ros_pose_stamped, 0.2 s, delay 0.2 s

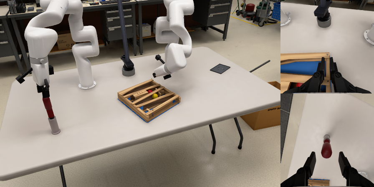R 501 -567 261, 5 -13 -99, -93 -37 0, 58. L 302 111 117, -76 -23 -61, -27 96 -3, 12. Camera 1566 -414 833, -81 26 -53, 33 94 -4
right_pose: {position: {x: 0.5010, y: -0.5666, z: 0.2614}, orientation: {x: 0.826, y: -0.559, z: 0.058, w: 0.042}}
right_gripper: {position: 0.0581}
left_pose: {position: {x: 0.3023, y: 0.1111, z: 0.1167}, orientation: {x: 0.117, y: -0.889, z: 0.073, w: 0.437}}
left_gripper: {position: 0.0121}

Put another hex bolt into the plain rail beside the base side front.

right_pose: {position: {x: 0.5009, y: -0.5666, z: 0.2615}, orientation: {x: 0.826, y: -0.559, z: 0.058, w: 0.042}}
left_pose: {position: {x: 0.3053, y: 0.1493, z: 0.1288}, orientation: {x: 0.178, y: -0.893, z: 0.093, w: 0.403}}
